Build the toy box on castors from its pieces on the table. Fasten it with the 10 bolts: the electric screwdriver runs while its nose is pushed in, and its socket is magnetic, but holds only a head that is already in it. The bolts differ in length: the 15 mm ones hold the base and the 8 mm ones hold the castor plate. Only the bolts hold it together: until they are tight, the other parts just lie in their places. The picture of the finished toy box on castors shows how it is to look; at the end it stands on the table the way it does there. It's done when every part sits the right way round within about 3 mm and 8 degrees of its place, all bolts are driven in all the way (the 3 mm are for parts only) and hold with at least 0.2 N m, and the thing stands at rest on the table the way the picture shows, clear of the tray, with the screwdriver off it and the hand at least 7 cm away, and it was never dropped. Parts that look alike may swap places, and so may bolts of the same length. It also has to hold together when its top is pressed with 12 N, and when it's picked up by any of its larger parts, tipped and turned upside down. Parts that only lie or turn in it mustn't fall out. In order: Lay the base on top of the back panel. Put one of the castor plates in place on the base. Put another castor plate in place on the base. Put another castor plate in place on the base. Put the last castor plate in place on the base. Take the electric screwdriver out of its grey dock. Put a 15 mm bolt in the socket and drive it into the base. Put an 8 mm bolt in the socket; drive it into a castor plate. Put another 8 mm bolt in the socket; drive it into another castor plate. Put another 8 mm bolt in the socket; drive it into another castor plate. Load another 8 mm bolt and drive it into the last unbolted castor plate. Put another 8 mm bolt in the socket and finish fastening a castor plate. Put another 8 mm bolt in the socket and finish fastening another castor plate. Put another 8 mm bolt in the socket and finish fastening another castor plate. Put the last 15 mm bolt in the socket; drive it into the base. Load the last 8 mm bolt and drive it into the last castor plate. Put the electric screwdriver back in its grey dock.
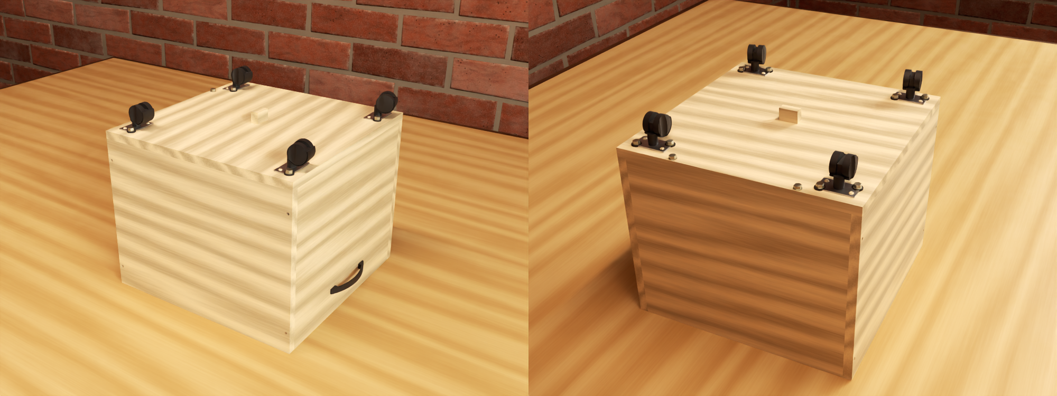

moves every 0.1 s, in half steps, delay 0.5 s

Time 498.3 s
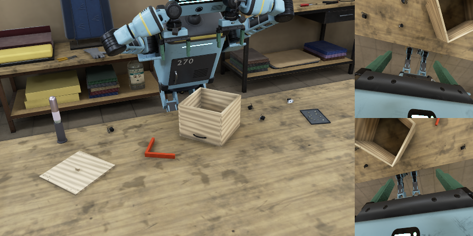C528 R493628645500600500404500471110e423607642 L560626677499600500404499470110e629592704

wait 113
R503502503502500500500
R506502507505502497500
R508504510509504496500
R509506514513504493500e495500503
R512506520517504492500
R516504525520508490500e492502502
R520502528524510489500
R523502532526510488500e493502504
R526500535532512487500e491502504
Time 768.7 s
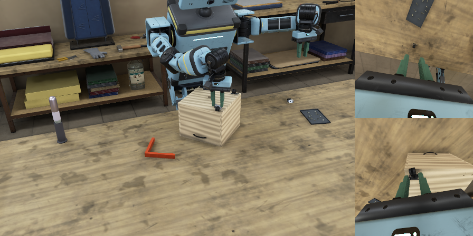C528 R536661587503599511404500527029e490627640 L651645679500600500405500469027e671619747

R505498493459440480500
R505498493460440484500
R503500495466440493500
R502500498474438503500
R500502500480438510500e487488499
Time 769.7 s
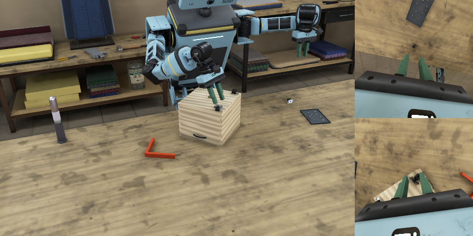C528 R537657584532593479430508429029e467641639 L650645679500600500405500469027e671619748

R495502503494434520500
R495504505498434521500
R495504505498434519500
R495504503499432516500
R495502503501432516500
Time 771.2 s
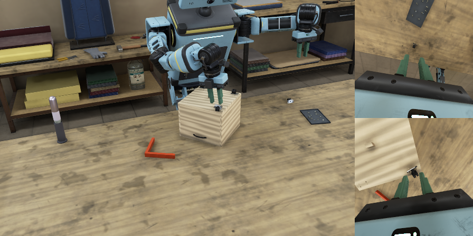C528 R535660586514599503589489455029e477628638 L651645679500600500405500469027e671619748

R502510500
R502506498
hold
R500504500
hold
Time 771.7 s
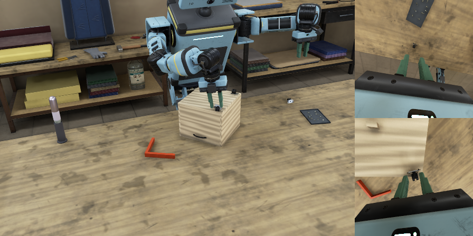C528 R535665586515599502596486476029e475631638 L651645679500600500405500469027e671619748

hold
hold
hold
hold
hold
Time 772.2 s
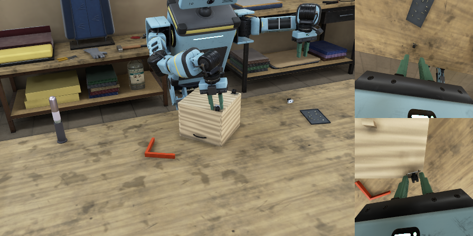C528 R536667586515599502596486476029e475632638 L651645679500600500405500469027e671619748

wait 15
R500500500500500500471
hold
hold
hold
hold
hold
hold
hold
hold
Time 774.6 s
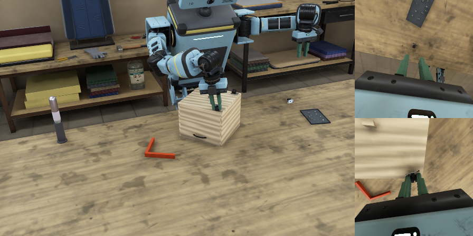C528 R535667586515599502596486476015e475632638 L651645679500600500405500469027e671619748

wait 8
R500498500
R498482500
R498466502498500502500
R504462507485502507500
R508468517470504514500
R510478527459506519500
R511484532450506523500
R511488534446508526500
R514486536444508526500e504480499
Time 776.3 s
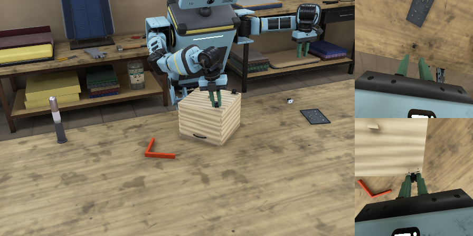C528 R536661586513599498596487476015e474629638 L651645679500600500405500469027e671619748

R513488534446506524500e510460498
R510492529453506520500e518452500
R507500521468506515500e519466502
R505508513483502508500
R501516506495500503500e506490501
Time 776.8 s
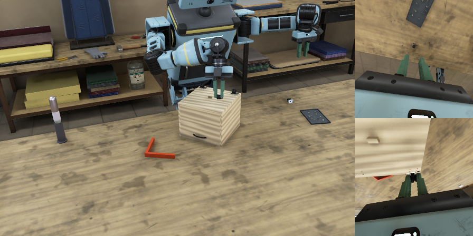C528 R539656595491587452596496474015e471628637 L651645679500600500405500469027e671619748

R500514502498500502500
R502510500
hold
R500506500
hold
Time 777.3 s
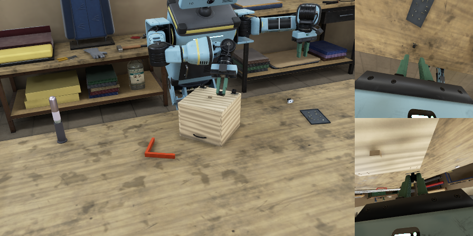C528 R540657600480570432596499471015e474620638 L651645679500600500405500469027e671619748

R500504500
hold
hold
hold
hold
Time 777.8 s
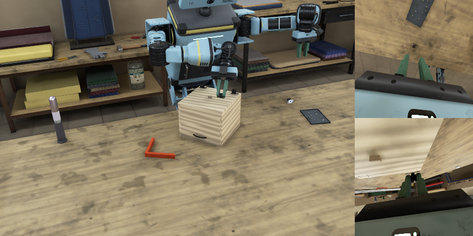C528 R540659600479570432596500471015e475621638 L651645679500600500405500469027e671619748

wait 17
R495502487
R491506469498500500500
R485510450e489498498
R483512440496500501500
R485512448
R489512466
R495512485
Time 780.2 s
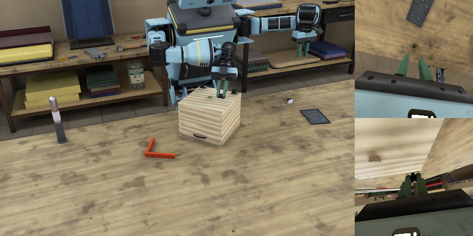C528 R540659598479570432596500471015e474621638 L651645679500600500405500469027e671619748

R499510496
R500506502
R498506502
hold
R500504500
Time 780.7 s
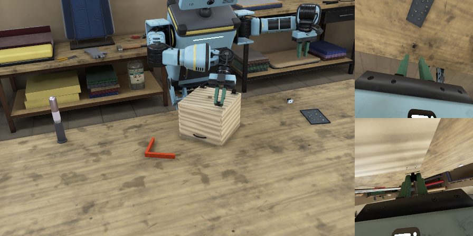C528 R536663586479569430596500471015e472622637 L651645679500600500405500469027e671619747

hold
R500502500
hold
hold
hold
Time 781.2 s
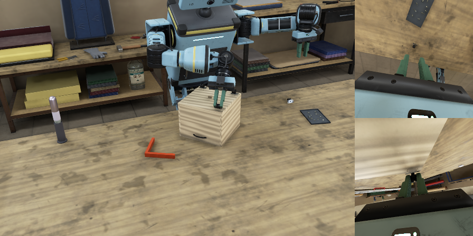C528 R536664586479569430596500471015e472623637 L650645679500600500405500469027e671619747

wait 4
R502502498
hold
hold
R500500502
R499502504
hold
R496502501
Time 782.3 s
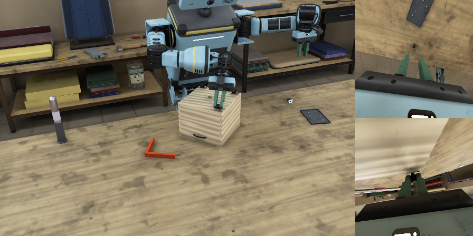C528 R536665586479569430596500471015e472623637 L651645679500600500405500469027e671619747

R498500498
R499502496
hold
R500502498
R500502500
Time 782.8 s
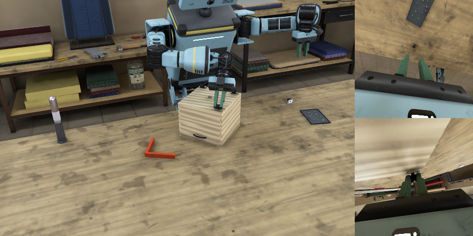C528 R536665586479569430596500471015e472623637 L651645679500600500405500469027e671619747

hold
hold
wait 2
Re500542502
hold
R500502498
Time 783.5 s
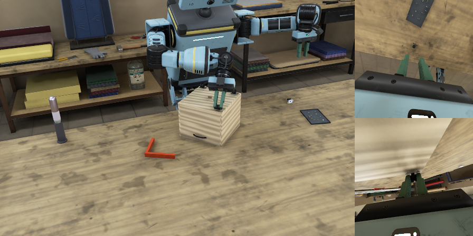C528 R536666586479569430596500471015e472623637 L651645679500600500405500469027e671619747

hold
hold
hold
hold
hold
hold
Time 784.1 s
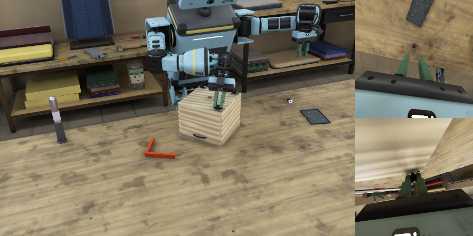C528 R536666586479569430596500471015e472629638 L651645679500600500405500469027e671619748

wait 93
R500488502
R501472506
R507468523488500502500
R513478544473500508500
R515488550471500508500
R511496543477500507500
R509500531485500505500
R507500521491500504500
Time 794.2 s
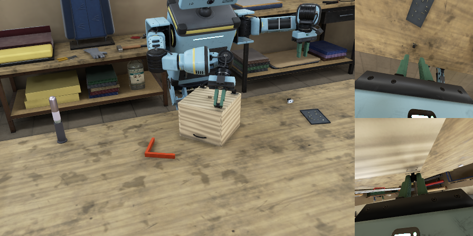C528 R536662587479568430596500471015e472627637 L651645679500600500405500469027e671619748

R503498514492502502500
R502498510
R503500505498500500500
R503500503
hold
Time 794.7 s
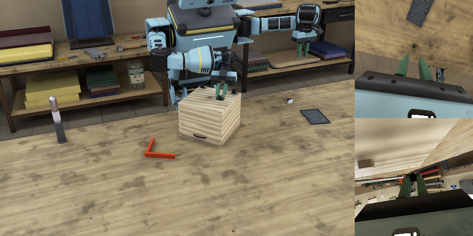C528 R540660598476550417596499472015e476627638 L651645679500600500405500469027e671619748

R502500502
hold
R500502500498500502500
hold
R500500500500500500500
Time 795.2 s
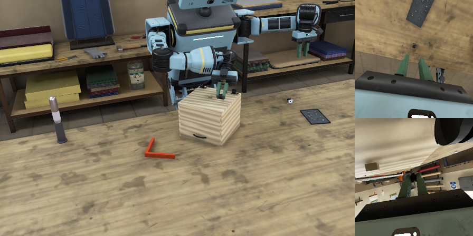C528 R540659600475548416596499471015e478628638 L651645679500600500405500469027e671619748

hold
hold
hold
hold
hold
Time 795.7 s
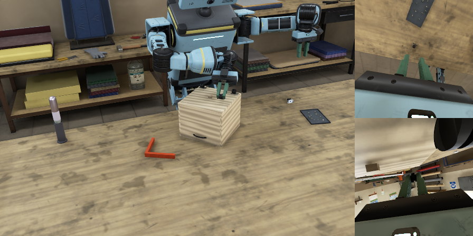C528 R541659600475547415596500471015e478628638 L651645679500600500405500469027e671619748

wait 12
R499500494
R494502483
R489504470
R485506460
R484508454
R486510454
R490510461
R493512475
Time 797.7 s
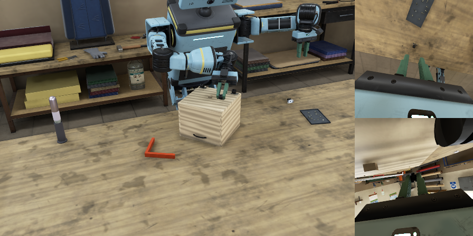C528 R540660597475547416596500471015e477628638 L651645679500600500405500469027e671619748

R496514489
R500510498
R500506502
R500506502
R500506500
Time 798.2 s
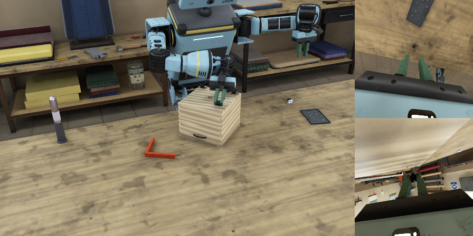C528 R536662586475547416596500471015e474628638 L651645679500600500405500469027e671619748

hold
R502504500
R500504500
R500504500
hold
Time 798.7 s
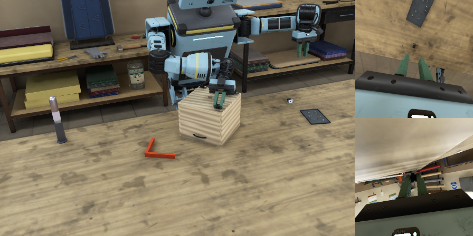C528 R536664586475547415596499471015e473630638 L651645679500600500405500469027e671619748

hold
hold
hold
hold
hold
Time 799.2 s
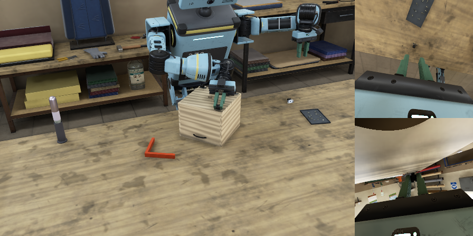C528 R536665585475547415596499471015e474630638 L651645679500600500405500469027e671619748

hold
R500504498
R502504500
hold
R503504503
R501504504
hold
R498502502
R498504500
hold
R500504500
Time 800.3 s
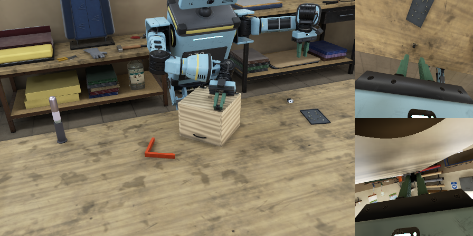C528 R536665585474547415596499471015e474630638 L650645679500600500405500469027e671619748

R500504502
hold
hold
hold
hold
Re497538505
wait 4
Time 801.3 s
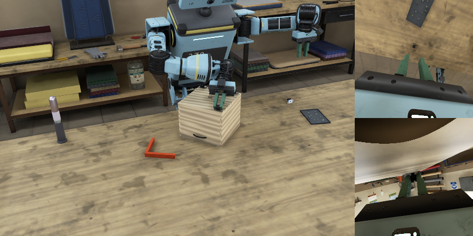C528 R536665585475547415596499471015e474630638 L651645679500600500405500469027e671619748

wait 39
R500504502502500500514
R500504502502500500508
hold
hold
hold
hold
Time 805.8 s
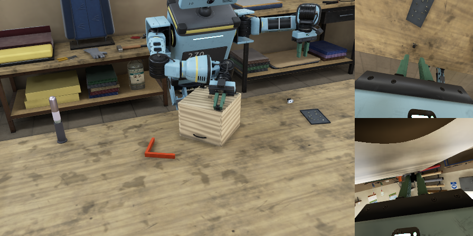C528 R536666585475547415596499471017e473635638 L651645679500600500405500469027e671619748

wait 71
R500498502 L500502500500500500509
R505490513 L498516500
R508480527500500498500 L498534502
R501474535499506488500 L498552500
R489476533500512473500 L498564500
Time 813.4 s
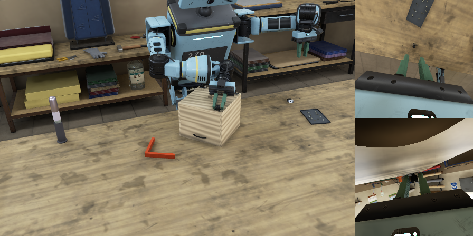C528 R536666586475547416596499471023e473635638 L651645679500600500405500469027e671619748

R475484526504512450500 L493580504
R465490518506508431500 L491592508
R460490515508506423500 L490598512
R460490515510508420500 L490600512
R464488514512510422500e402534529 L492598510
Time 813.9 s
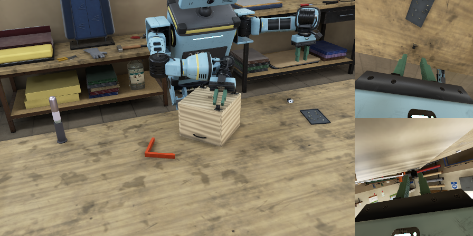C528 R536662591476549416595493468023e472635638 L650654679500600500405500469036e672622750

R466488511514514423500 L493592506e500514508
R461488510520522430500 L495580503
R457490511528530437500 L496568499
R458494513533538444500 L500554498
R456492513534544450500 L502538498
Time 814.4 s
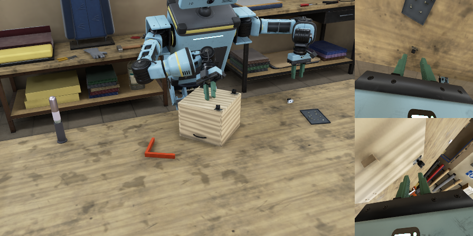C528 R527658597506561421568439459023e446644643 L648679682500600500405500469036e672628755

R454492516535546452500 L500520500
R454490516533546452500 L500506500
R454488514531546455500
R456490513532548456500
R456490513534550456500
